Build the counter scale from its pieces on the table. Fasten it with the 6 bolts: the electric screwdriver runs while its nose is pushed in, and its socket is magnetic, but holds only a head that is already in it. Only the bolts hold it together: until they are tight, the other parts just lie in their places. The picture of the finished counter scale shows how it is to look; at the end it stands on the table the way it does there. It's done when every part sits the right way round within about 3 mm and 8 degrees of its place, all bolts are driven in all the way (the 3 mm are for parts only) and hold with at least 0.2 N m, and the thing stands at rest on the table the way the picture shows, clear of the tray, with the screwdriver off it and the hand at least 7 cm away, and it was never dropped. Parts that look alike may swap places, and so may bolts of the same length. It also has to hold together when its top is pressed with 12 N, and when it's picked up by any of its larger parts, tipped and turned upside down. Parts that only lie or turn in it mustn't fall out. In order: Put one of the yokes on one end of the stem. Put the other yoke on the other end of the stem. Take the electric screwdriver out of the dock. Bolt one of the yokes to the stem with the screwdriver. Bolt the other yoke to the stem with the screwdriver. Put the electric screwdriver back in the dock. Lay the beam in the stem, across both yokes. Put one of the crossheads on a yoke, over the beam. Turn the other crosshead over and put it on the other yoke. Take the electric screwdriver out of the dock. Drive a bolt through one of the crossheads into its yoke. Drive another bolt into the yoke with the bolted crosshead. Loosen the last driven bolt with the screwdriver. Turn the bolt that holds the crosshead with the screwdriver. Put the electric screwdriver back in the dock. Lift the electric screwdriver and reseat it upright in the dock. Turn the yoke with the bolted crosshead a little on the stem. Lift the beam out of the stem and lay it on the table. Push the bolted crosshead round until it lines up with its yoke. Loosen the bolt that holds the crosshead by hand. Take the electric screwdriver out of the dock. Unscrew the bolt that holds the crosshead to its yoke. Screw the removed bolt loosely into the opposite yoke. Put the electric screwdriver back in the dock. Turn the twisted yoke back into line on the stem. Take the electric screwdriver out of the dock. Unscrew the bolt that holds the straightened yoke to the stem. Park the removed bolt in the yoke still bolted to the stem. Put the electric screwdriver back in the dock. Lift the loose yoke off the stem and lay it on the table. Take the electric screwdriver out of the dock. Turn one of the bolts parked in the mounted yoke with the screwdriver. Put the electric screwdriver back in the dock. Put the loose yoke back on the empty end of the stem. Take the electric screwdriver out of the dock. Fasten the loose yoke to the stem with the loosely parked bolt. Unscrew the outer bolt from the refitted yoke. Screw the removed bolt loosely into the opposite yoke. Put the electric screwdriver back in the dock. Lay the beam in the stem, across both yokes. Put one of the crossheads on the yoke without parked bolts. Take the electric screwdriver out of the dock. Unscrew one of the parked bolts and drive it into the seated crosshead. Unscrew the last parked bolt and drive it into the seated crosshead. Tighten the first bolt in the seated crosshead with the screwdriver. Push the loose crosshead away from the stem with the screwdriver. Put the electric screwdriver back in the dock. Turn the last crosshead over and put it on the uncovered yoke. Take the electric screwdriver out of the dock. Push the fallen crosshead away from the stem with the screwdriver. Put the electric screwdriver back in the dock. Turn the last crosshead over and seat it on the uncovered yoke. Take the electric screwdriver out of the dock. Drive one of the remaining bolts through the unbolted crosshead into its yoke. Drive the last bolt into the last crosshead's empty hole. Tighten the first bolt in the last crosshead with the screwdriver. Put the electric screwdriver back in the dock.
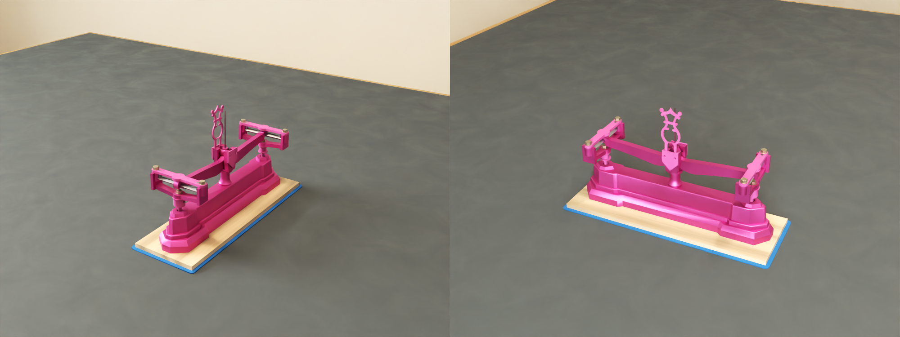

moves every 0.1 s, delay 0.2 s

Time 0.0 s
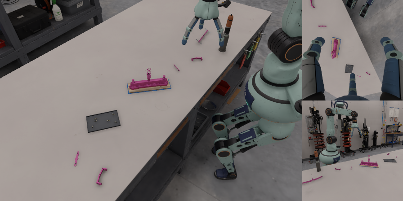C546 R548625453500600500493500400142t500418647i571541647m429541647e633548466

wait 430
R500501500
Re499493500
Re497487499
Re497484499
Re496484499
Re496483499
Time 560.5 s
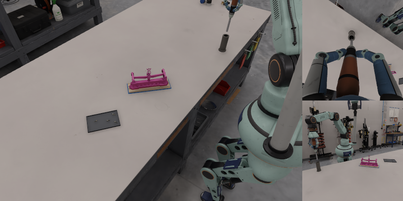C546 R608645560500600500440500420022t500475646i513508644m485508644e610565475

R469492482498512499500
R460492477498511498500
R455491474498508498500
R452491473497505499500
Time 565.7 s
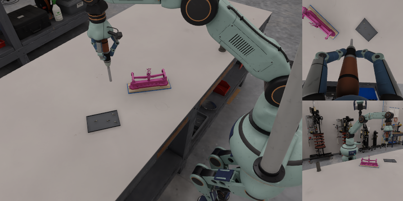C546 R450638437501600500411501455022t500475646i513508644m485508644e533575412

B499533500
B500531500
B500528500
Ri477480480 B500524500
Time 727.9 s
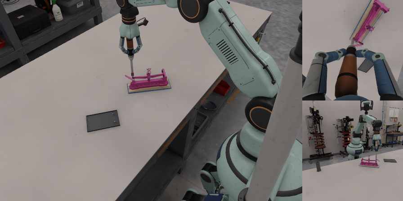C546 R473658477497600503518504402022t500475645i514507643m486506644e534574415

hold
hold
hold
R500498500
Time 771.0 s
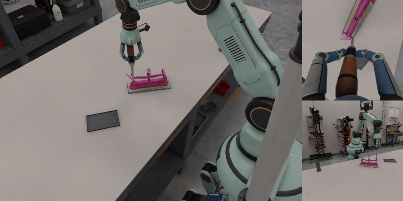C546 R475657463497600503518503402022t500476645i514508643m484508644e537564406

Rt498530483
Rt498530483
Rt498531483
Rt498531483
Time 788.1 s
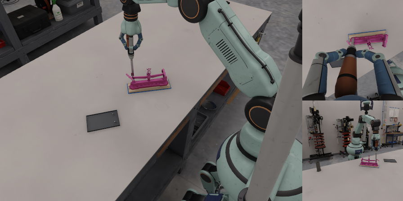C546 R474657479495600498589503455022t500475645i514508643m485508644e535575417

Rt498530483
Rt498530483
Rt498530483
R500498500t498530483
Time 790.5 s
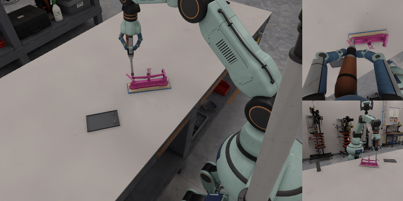C546 R474657478495600498589503455022t500475645i514508643m485508644e535575417

Rt498530483
Rt498530483
Rt498530483
Rt498530484i477485483
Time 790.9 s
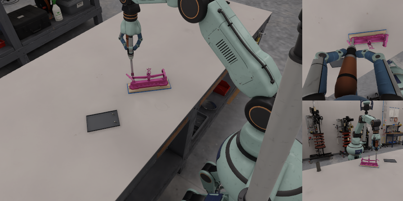C546 R474657478495600498589503455022t500475645i514508643m485508644e535575417

Rt498530484
Rt498530483
Rt498530483
Rt498530483
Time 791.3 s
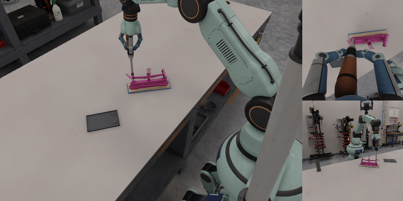C546 R474657478495600498589503455022t500475645i514508643m485508644e535575417

Rt498530483
Rt498530483
Rt498530483
Rt498530483
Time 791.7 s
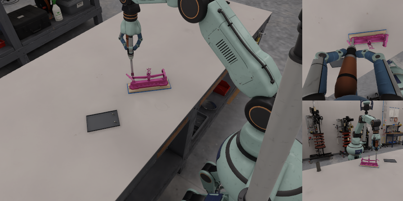C546 R474657478495600498589503455022t500475645i514508643m485508644e535575417

Rt498530483
R501498500t498530483
R501497500t498530483
R500497500t498530483
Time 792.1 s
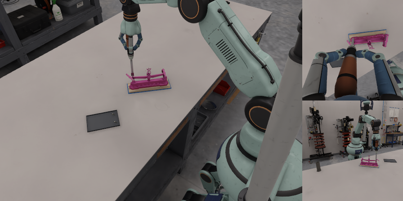C546 R474657478495600498589503455022t500475645i514508643m485508644e535575417

R499498500t498530483
R499501500t498530483
R500502500t498530483
R500502500t498530483
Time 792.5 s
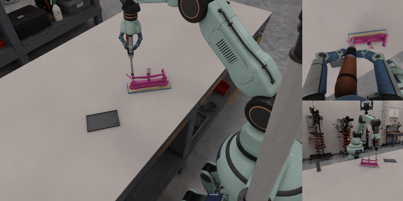C546 R474656478495600498589503455022t500475645i514508643m485508644e535575417

R500502500t498530484
R500499500t498530484m530479474
Rt498530483
Rt498531483
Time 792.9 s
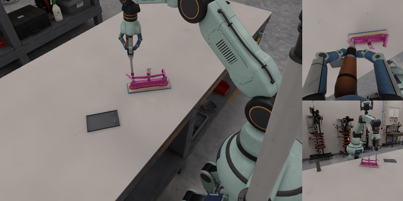C546 R473657478495600498589503455022t500475645i514508643m485508644e534576417

Rt498530483
Rt498530484
Rt498530483
Rt498530483
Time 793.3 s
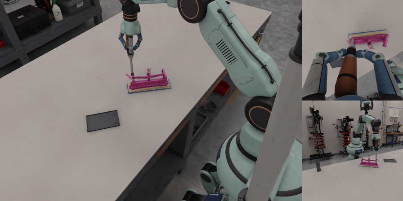C546 R473657478495600498589503455022t500475645i514508643m485508644e534576417

Rt498531483
Rt498530483
Rt498530483
Rt498530483
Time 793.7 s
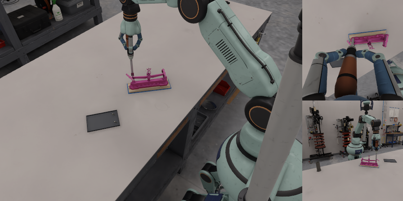C546 R473657478495600498589503455022t500475645i514508643m485508644e534576417

Rt498530483
Rt498530483
Rt498530483
Rt498530483
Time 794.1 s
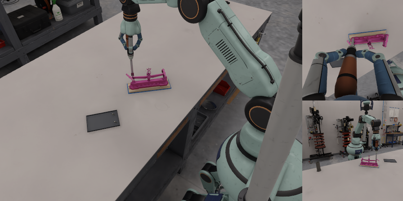C546 R473657478495600498589503455022t500475645i514508643m485508644e534576417

Rt498530483
Rt498530483m530478473
Rt498530483
Rt498530483m530479474
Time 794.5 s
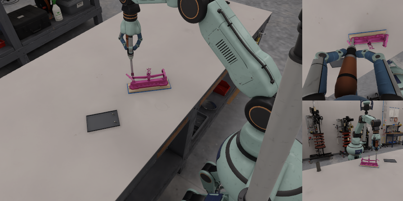C546 R473657478495600498589503455022t500475645i514508643m485508644e534576417

Rt498530483
Rt498530483
Rt498530483
Rt498530483
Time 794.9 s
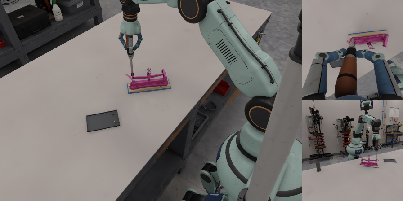C546 R473657478495600498589503455022t500475645i514508643m485508644e534576417

Rt498530483
Rt498530483
Rt498530483
Rt498530483
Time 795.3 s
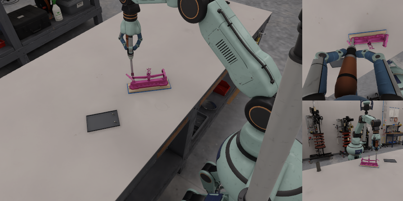C546 R473657478495600498589503455022t500475645i514508643m485508644e534576417

Rt498530483
Rt498530483
Rt498530483
Rt498530483i478484483
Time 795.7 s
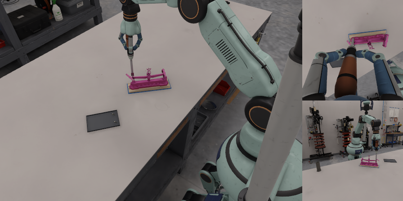C546 R473657478495600498589503455022t500475645i514508643m485508644e534576417

Rt498530483
Rt498530483
Rt498530483m531479473
Rt498530483
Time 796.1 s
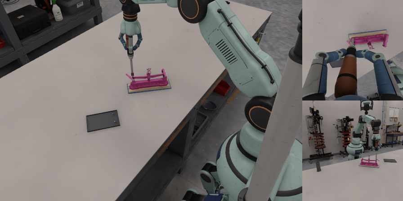C546 R473657478495600498589503455022t500475645i514508643m485508644e534576417

Rt498530483
Rt498530483
Rt498530483
Rt498530483
Rt498530483
Rt498530483m530478473
Rt498530483
Rt498530483
Rt498530483
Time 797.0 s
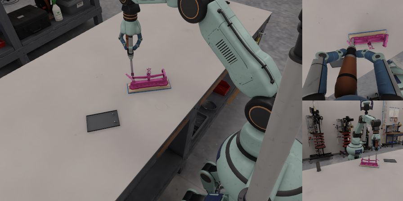C546 R473657478495600498589503455022t500475645i514508643m485508644e534576417

Rt498530483
Rt498530483
Rt498530483
Rt498530483
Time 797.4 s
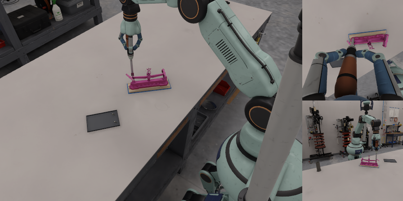C546 R473657478495600498589503455022t500475645i514508643m485507644e534576417

Rt498530483
Rt498530483
Rt498530483
Rt498530483
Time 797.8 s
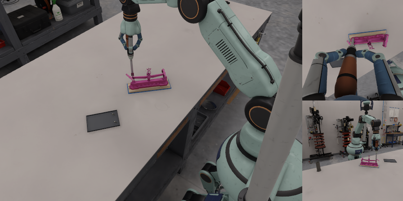C546 R473657478495600498589503455022t500475645i514508643m485507644e534576417

Rt498530483
Rt498530483i478485483
Rt498530483
Rt498530483
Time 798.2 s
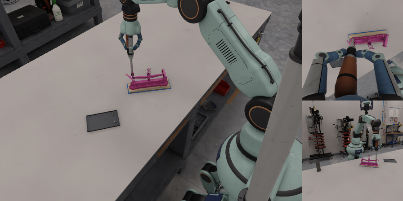C546 R473657478495600498589503455022t500475645i514508643m485507644e534576417

R500499500500496500500t498530483
R500500500500489500500t498530483
R499500501500480500500t498530483
R499500501500472500500t498530484m530479474
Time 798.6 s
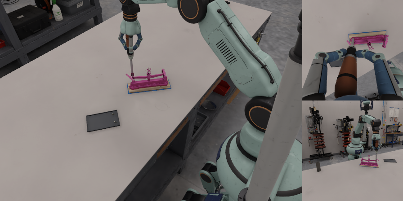C546 R473657478495600498591503460022t500475645i514508643m485507644e534576417

R500500501500469500500t498530483
R500499501500468500500t498530483m530478473
R500500501500467500500t498530483
R500500500500467500500t498530483
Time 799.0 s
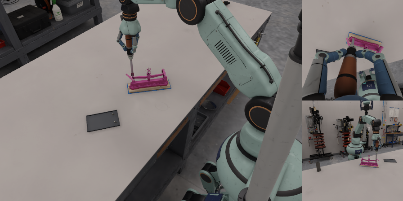C546 R473657479497600496600503507022t500475645i514508643m485508644e533578419

R500500500501467500500t498530484
R499500501501467500500t498530484
R499500501500467500500t498530484
R499500500500467500500t498530484m530479474
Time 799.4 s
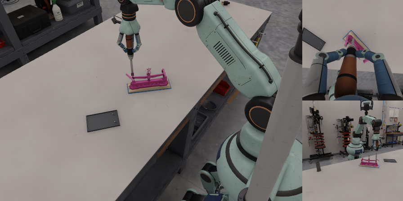C546 R473657479499600496587503549022t500475645i514508643m485507644e533579419

R499500500500467500500t498530483m530478473
R500499500500468500500t498531483
R500499500500473500500t498531483m530479474
R499499500500480500500t498530483
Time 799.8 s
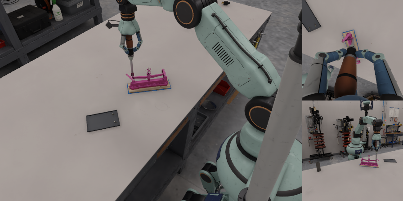C546 R473657479501600496547503588022t500475645i513508643m484507644e531581420

R499499500500488500500t498530483
Rt498531483
Rt498531483
Rt498531483
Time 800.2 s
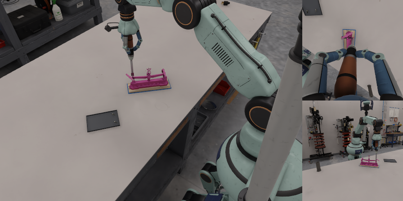C546 R473658479502600496528503596022t500475645i513508643m485507644e531582420

Rt498530483
Rt498530483
Rt498531483
Rt498531483
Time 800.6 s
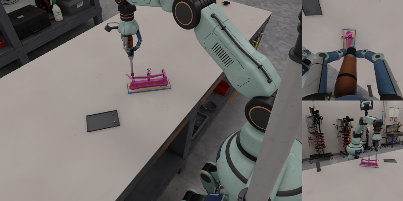C546 R473658479502600496529503596022t500475645i513508643m485507644e531582420

Rt498531483
Rt498531483
Rt498531483
Rt498531483
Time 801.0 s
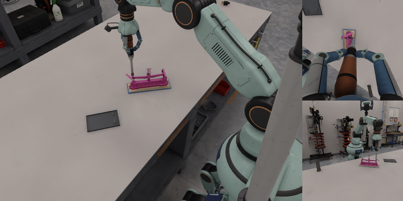C546 R473658479502600496529503596022t500475645i513508643m485507644e531582420

Rt498531483
Rt498531483
Rt498531483
Rt498531483i478484484
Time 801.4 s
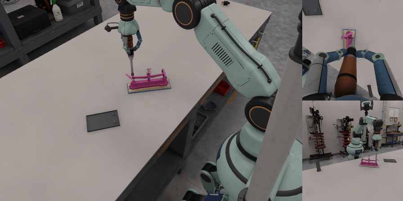C546 R473658479502600496529503596022t500475645i513508643m485507644e531582420

Rt498531483
Rt498531483
Rt498531482i478484483m531479473
Rt498531482
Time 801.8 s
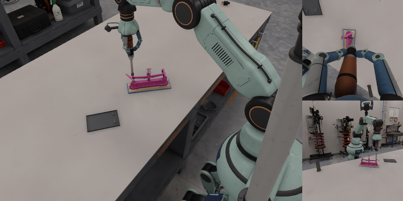C546 R473658479502600496529503596022t500475645i514508643m485507644e531582420

Rt498531482
Rt498531482
Rt498531482
Rt498531483
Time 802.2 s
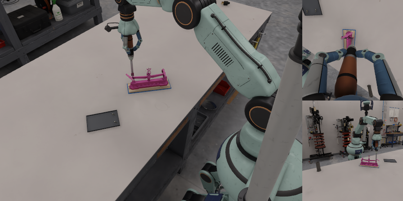C546 R473658479502600496529503596022t500475645i514508643m485508644e531582420

Rt498531483
Rt498531482
Rt498531482
Rt498531483m531478473
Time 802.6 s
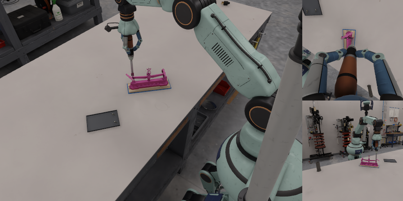C546 R473658479502600496529503596022t500475645i514508643m485508644e531582420

Rt498531483
Rt498531483
Rt498531483
Rt498531483
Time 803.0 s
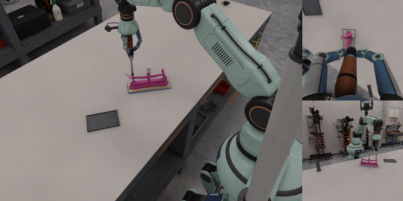C546 R473658479502600496529503596022t500475645i514508643m485508644e531582420

Rt498531483
Rt498531483
Rt498531483
Rt498531483
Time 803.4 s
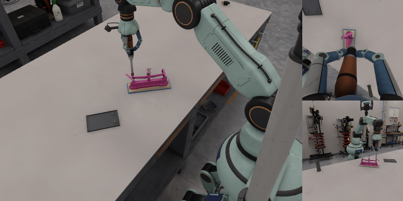C546 R473658479502600496529503596022t500475645i514508643m485508644e531582420

Rt498531483
Rt498531483
Rt498531483
Rt498531483
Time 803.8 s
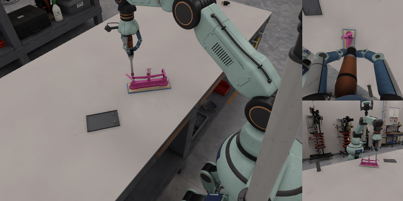C546 R473658479502600496529503596022t500475645i514508643m485508644e531582420

Rt498531483
Rt498531483
Rt498531483
Rt498531482m530478473
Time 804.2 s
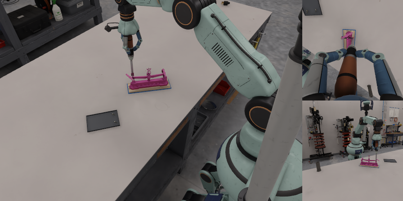C546 R473658479502600496529503596022t500475645i514508643m485508644e531582420

Rt498531482
Rt498531483
Rt498531483
Rt498531483
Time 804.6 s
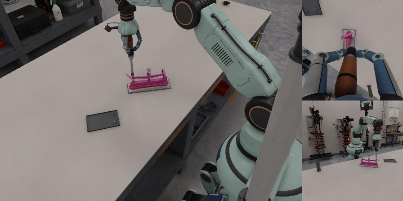C546 R473658479502600496529503596022t500475645i514508643m485508644e531582420

Rt498531483
Rt498531483
Rt498531483
Rt498531482
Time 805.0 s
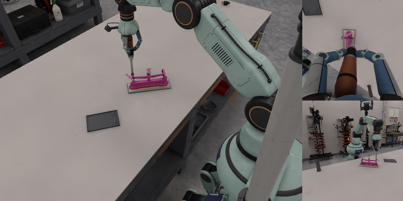C546 R473658479502600496529503596022t500475645i514508643m485508644e531582420

Rt498531482
Rt498531483
Rt498531483
Rt498531483
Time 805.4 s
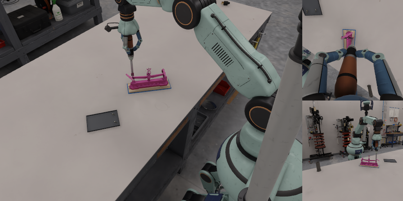C546 R473658479502600496529503596022t500475645i514508643m485508644e531582420

R500499499t498531482
Rt498531482
Rt498531482
R501500500t498531483
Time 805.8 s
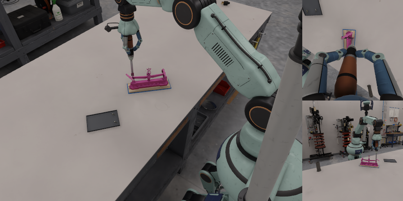C546 R473658479502600496529503596022t500475645i514508643m485508644e531582419

Rt498531483
Rt498531483
Rt498530483
Rt498530483
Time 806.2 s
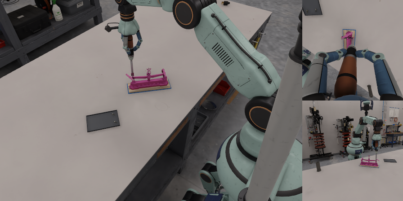C546 R473658479502600496529503596022t500475645i514508643m485508644e531581419

Rt498531482
Rt498531482
Rt498531483
Rt498530483
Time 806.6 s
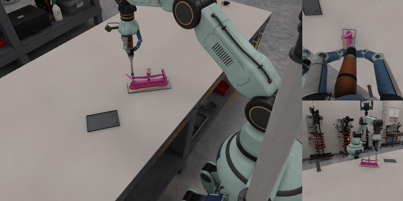C546 R473658479502600496529503596022t500475645i514508643m485508644e531581419

Rt498530483
Rt498531482
Rt498531482
Rt498531483
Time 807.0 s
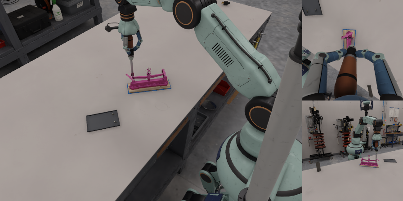C546 R473658479502600496529503596022t500475645i514508643m485508644e531581419

Rt498530483
Rt498530483
Rt498531483
Rt498531482
